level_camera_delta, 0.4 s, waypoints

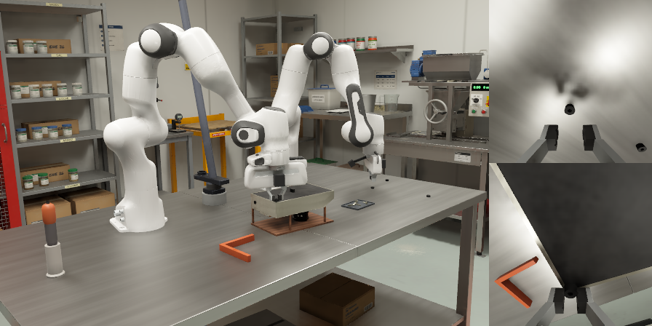R 90 406 1503, 1 100 0, 98 -1 19, 14. L 551 488 2075, 0 100 0, 6 0 100, 28. Camera 1297, -1 19 98, 100 3 0

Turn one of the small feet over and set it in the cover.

R500501500500500500515 L500500500500500500500
